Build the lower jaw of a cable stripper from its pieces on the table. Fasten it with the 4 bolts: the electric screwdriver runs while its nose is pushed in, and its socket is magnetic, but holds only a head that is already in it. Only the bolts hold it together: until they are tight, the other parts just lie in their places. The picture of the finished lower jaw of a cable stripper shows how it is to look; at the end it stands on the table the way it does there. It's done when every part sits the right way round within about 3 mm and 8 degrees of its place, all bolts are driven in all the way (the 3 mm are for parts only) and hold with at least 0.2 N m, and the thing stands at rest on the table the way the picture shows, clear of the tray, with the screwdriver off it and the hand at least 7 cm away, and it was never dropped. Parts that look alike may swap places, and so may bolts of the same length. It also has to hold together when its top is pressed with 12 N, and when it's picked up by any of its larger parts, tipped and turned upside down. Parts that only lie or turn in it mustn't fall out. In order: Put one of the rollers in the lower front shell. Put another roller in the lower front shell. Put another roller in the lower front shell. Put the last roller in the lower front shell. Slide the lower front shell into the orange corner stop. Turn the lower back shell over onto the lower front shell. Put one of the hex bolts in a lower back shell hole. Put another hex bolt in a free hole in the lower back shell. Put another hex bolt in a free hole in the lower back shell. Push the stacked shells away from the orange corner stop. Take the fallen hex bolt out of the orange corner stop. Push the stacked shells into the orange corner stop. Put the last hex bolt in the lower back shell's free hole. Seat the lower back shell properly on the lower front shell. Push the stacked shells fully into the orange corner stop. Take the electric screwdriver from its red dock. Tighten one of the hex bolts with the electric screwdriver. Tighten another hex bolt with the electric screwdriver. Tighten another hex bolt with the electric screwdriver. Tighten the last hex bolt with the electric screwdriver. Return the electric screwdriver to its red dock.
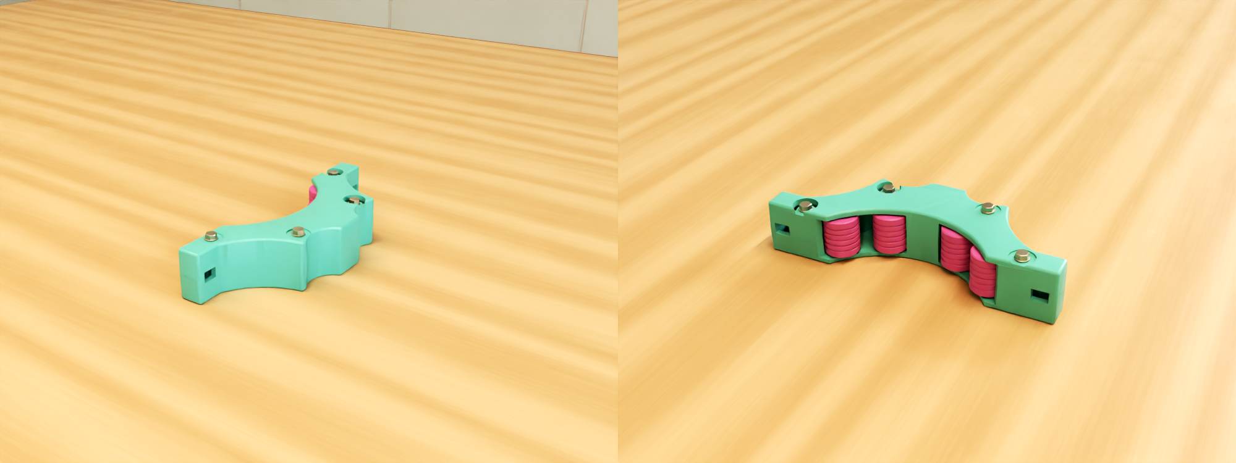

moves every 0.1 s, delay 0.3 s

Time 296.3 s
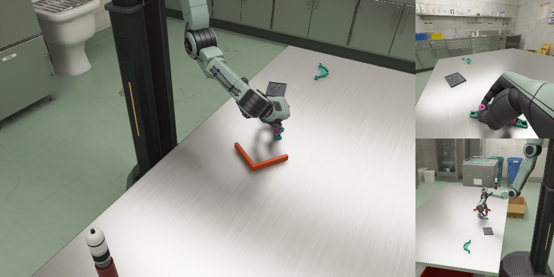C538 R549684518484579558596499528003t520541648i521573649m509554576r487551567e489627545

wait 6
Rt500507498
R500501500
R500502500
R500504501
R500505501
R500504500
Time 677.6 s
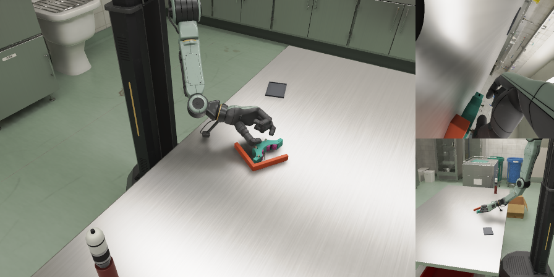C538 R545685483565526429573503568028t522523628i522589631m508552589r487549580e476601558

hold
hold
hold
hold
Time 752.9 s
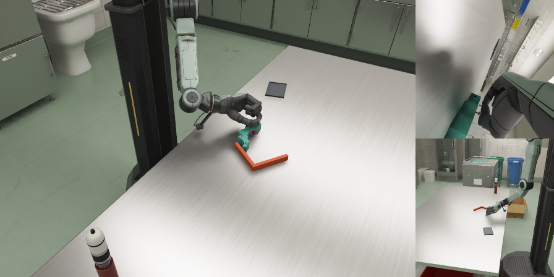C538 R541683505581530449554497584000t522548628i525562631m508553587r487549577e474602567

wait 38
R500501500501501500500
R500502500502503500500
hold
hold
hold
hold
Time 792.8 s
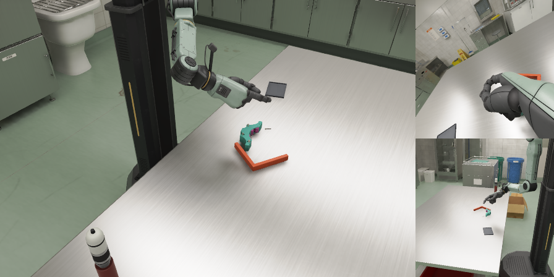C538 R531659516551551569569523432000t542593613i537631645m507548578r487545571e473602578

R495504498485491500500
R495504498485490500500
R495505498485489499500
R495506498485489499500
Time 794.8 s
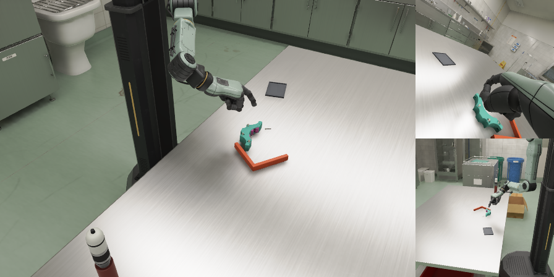C538 R517672504520598503597480512000t542593613i537631645m507548578r487545571e474602577

R496505493487489501500
R496504493486488500500
R496503493486488500500
R498502494490491501500
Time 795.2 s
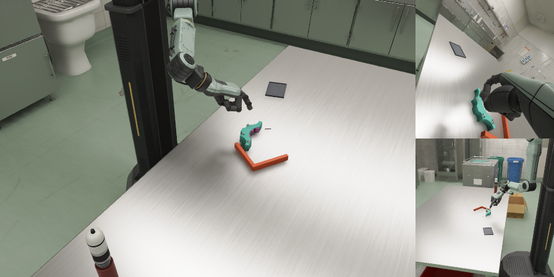C538 R515674500521597486593485533000t542593613i537631645m507548578r487545571e474602576

R499501497
hold
hold
hold
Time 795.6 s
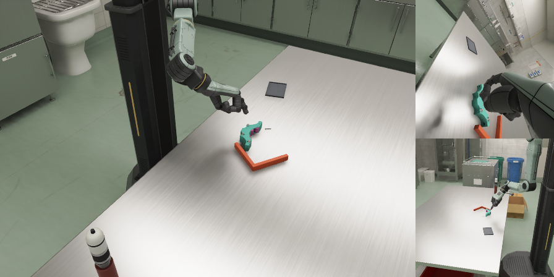C538 R514675497524593473587492549000t542593613i537631645m507548578r487545571e474602576

hold
R500501499498498500500
R498502496493493500500
R497503493489489500500
R497503492487488501500
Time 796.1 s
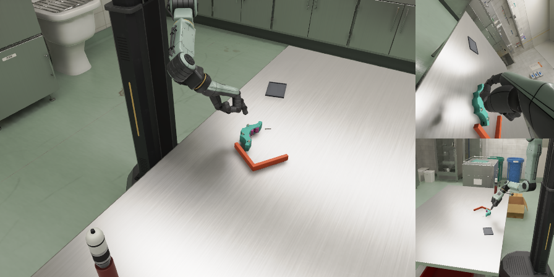C538 R514676497524593472586493550000t542593613i537631645m507548578r487545571e474602576

R498503493488489501500
R498505494490491501500
R498506496493494500500
R499506498497497500500
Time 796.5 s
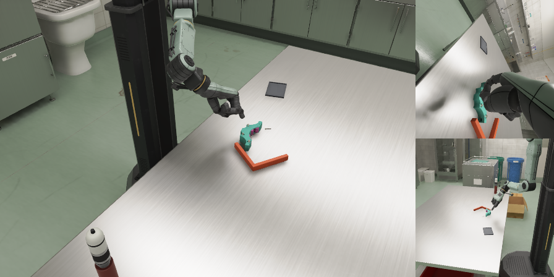C538 R513677493529587460577503564000t542593613i537631645m507548578r487545571e474602575

R499504499499498500500
hold
R500501500
hold
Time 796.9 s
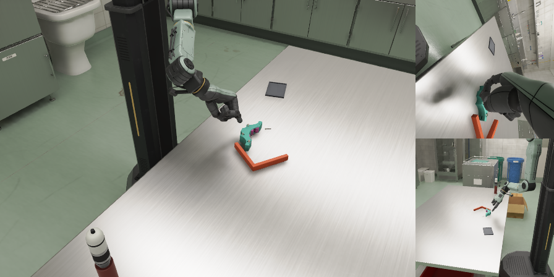C538 R512679492532584457572508569000t542593613i537631645m507548578r487545571e474602574

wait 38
R500501500
R502504499
R503509498
R504514498500500501500
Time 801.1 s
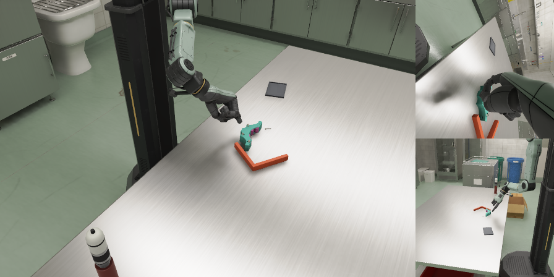C538 R512680492532584457572508569000t542593613i537631645m507548578r487545571e474602574

R505516498
R505513498
R504508497
R505504496
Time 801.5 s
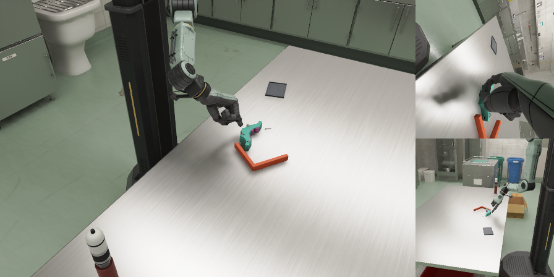C538 R514684491531585457572508569000t542593613i537631645m507548578r487545571e474602571

R506502493
R508500489i500499501
R509500487
R509500487i500499501
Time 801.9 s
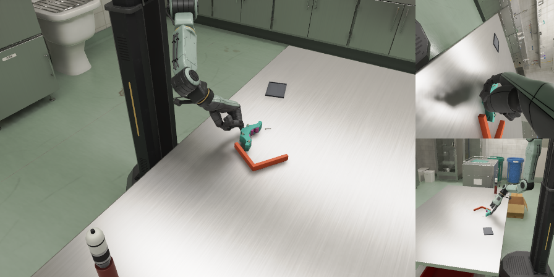C538 R516688489531585457572508569000t542593613i537632645m507548578r487545571e474602568

R509500487
R508500488i499499501
R508500488i499498501
R509500487
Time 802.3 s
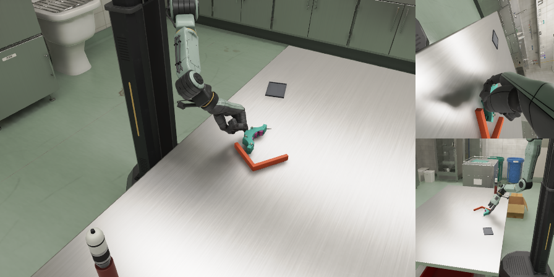C538 R520688484531585457572508569000t542593613i538633645m507548578r487545571e475602562

R509500487i499500500
R509500487
R509499487
R509499488i500499500
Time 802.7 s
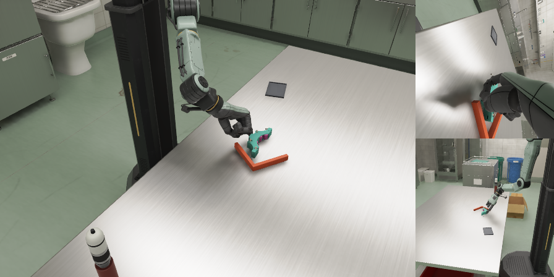C538 R523688479531585457572508569000t542593613i537632645m507548578r487545571e476601557

R509500489
R507500492
R504499494
R502500497
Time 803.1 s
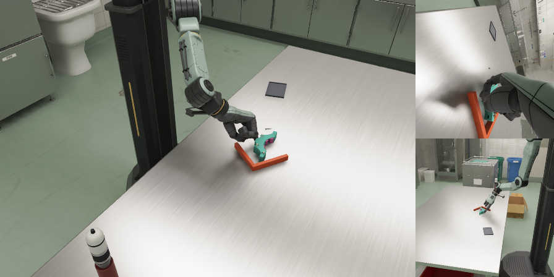C538 R527688473531585457572508569000t542593613i537632645m507548578r487545571e478599550

hold
Ri499498501
Ri499498501
Ri499497501
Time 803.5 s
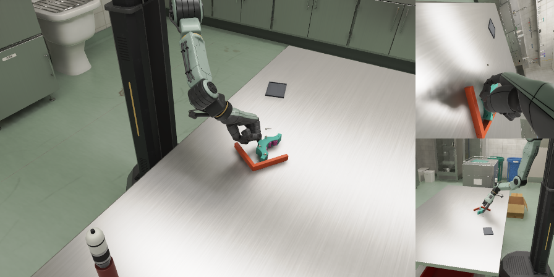C538 R529688471531585457572508569000t542593613i538633645m507548578r487545571e478599548

hold
Ri498497501
hold
hold
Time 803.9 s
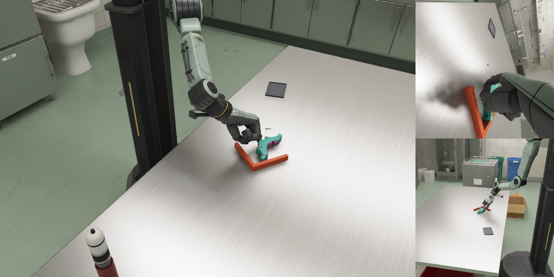C538 R529688471531585457572508569000t542593613i538632645m507548578r487545571e478599548

Ri500499500
hold
Ri500500501
Ri500500501
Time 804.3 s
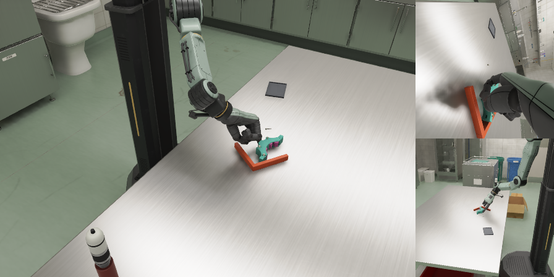C538 R529688471531585457572508569000t542593613i536631645m507548578r487545571e478599548

hold
Ri500500499
hold
hold
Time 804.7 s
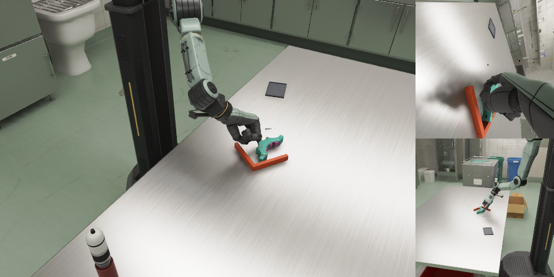C538 R529688471531585457572508569000t542593613i537632646m507548578r487545571e478599548

hold
hold
hold
hold
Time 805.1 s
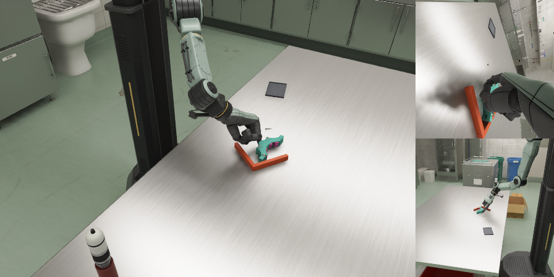C538 R529688471531585457572508569000t542593613i537632645m507548578r487545571e478599548

hold
hold
hold
hold
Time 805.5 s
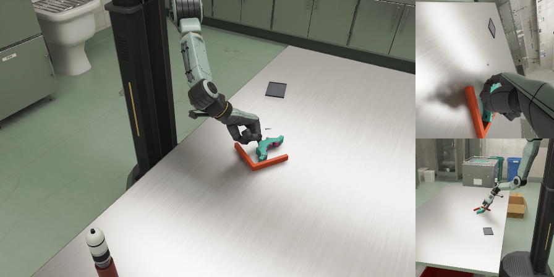C538 R529688471531585457572508569000t542593613i537632644m507548578r487545571e478599548

hold
hold
hold
hold
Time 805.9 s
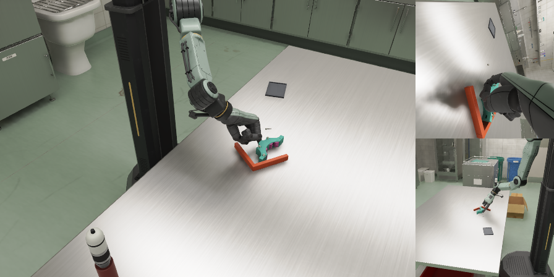C538 R529688471531585457572508569000t542593613i537632644m507548578r487545571e478599548

hold
Ri500499501
hold
hold
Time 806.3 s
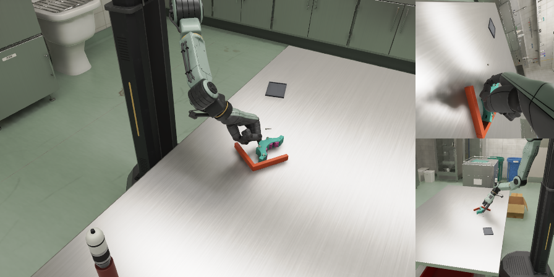C538 R529688471531585457572508569000t542593613i537632644m507548578r487545571e478599548

hold
hold
hold
hold
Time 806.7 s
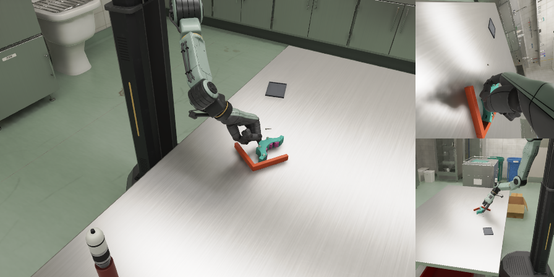C538 R529688471531585457572508569000t542593613i537632645m507548578r487545571e478599548

hold
hold
hold
hold
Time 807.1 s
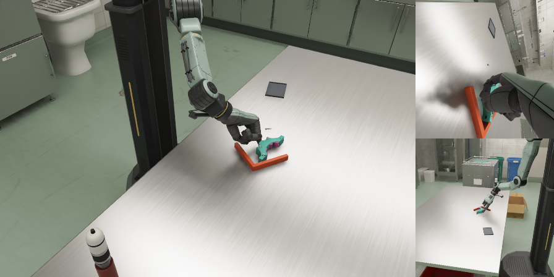C538 R529688471531585457572508569000t542593613i537632645m507548578r487545571e478599548

hold
hold
hold
hold
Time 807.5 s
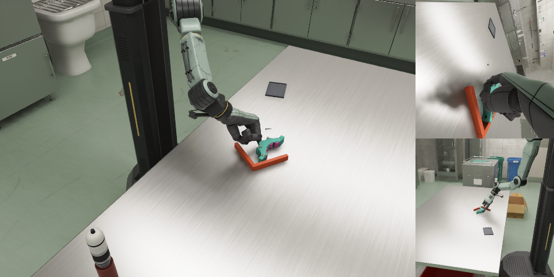C538 R529688471531585457572508569000t542593613i537632645m507548578r487545571e478599548

hold
hold
hold
hold
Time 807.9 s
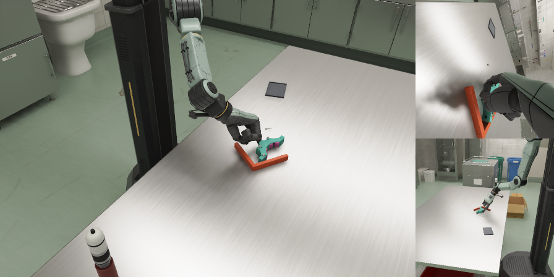C538 R529688471531585457572508569000t542593613i538632645m507548578r487545571e478599548

hold
hold
hold
hold
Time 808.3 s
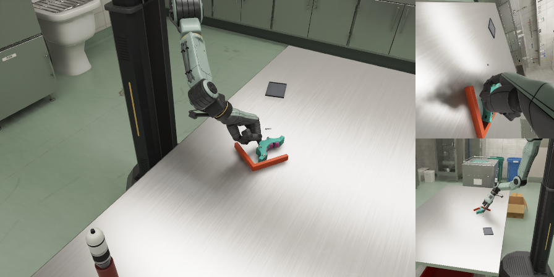C538 R529688471531585457572508569000t542593613i537632645m507548578r487545571e478599548

hold
hold
hold
hold
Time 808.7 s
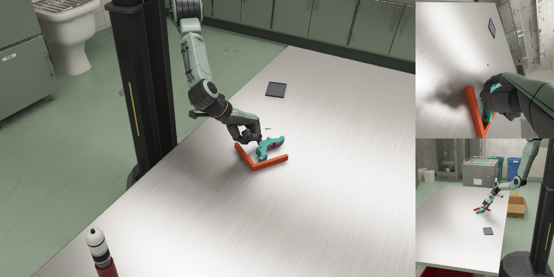C538 R529688471531585457572508569000t542593613i537632645m507548578r487545571e478599548

hold
hold
hold
hold
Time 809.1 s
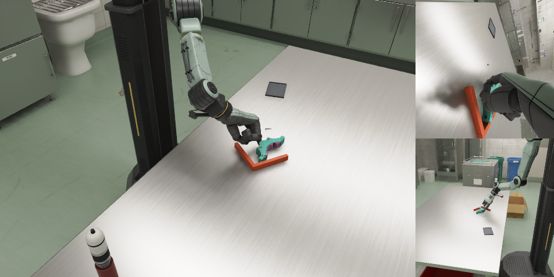C538 R529688471531585457572508569000t542593613i537632645m507548578r487545571e478599548

hold
hold
hold
hold
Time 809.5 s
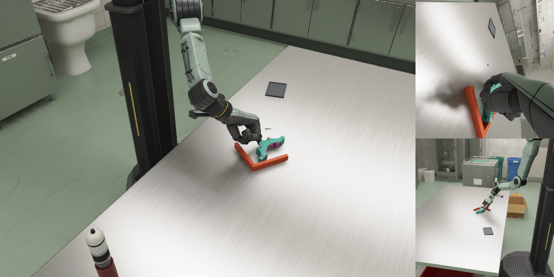C538 R529688471531585457572508569000t542593613i537632645m507548578r487545571e478599548

hold
hold
hold
hold
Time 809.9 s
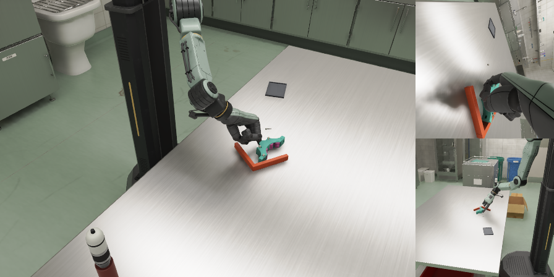C538 R529688471531585457572508569000t542593613i537632645m507548578r487545571e478599548

hold
hold
hold
hold
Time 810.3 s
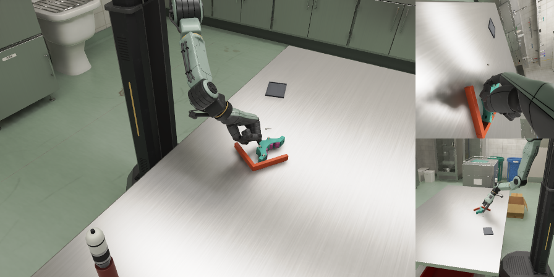C538 R529688471531585457572508569000t542593613i537632645m507548578r487545571e478599548

hold
hold
hold
hold
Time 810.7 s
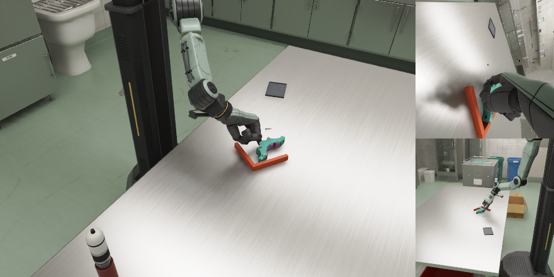C538 R529688471531585457572508569000t542593613i537632645m507548578r487545571e478599548

hold
hold
hold
hold
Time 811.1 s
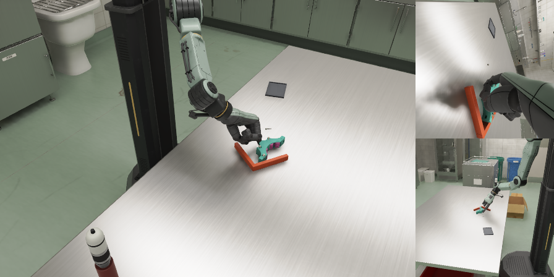C538 R529688471531585457572508569000t542593613i537632645m507548578r487545571e478599548

hold
hold
hold
hold
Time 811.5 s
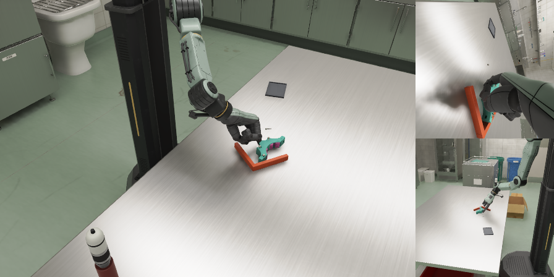C538 R529688471531585457572508569000t542593613i537632645m507548578r487545571e478599548

hold
hold
hold
hold
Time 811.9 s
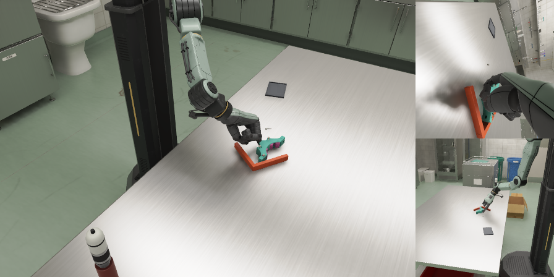C538 R529688471531585457572508569000t542593613i537632645m507548578r487545571e478599548

hold
hold
hold
hold
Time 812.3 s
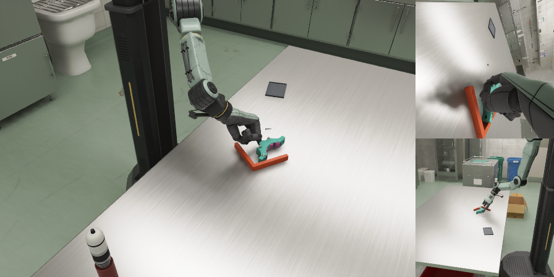C538 R529688471531585457572508569000t542593613i537632645m507548578r487545571e478599548

hold
hold
hold
hold
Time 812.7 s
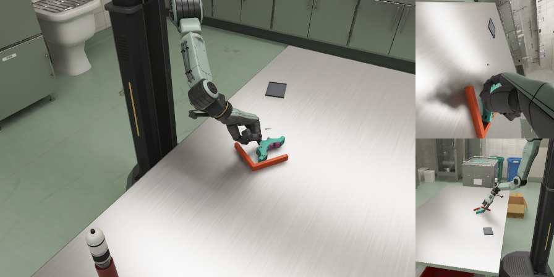C538 R529688471531585457572508569000t542593613i537632645m507548578r487545571e478599548

hold
hold
hold
hold
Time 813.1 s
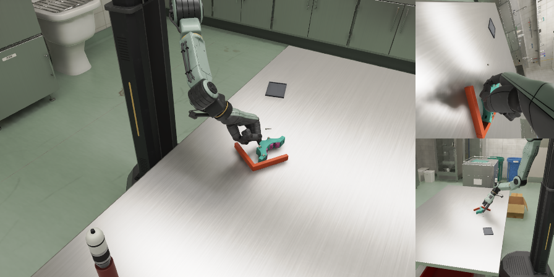C538 R529688471531585457572508569000t542593613i537632645m507548578r487545571e478599548

hold
hold
hold
hold
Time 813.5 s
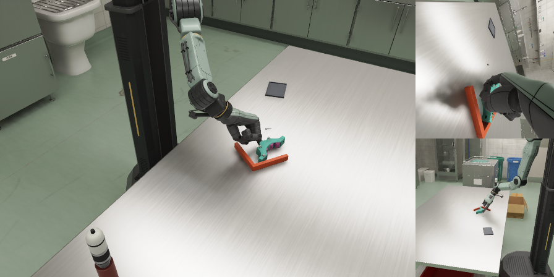C538 R529688471531585457572508569000t542593613i537632645m507548578r487545571e478599548

hold
hold
hold
hold
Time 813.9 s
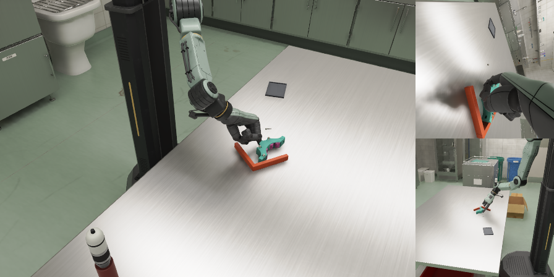C538 R529688471531585457572508569000t542593613i537632645m507548578r487545571e478599548

hold
hold
hold
hold
